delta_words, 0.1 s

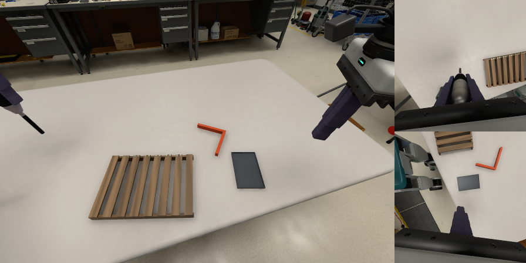R 267 258 228, 0 100 0, 28 0 96, 0. L -491 247 336, 0 100 -2, 100 0 -2, 36. Base. Head 1 48. Camera 542, 0 74 67, 100 0 0

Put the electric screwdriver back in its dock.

R left 16 away 10 ccw 3 L left 21 up 1 near 21 ccw 3 close 10 B500500536
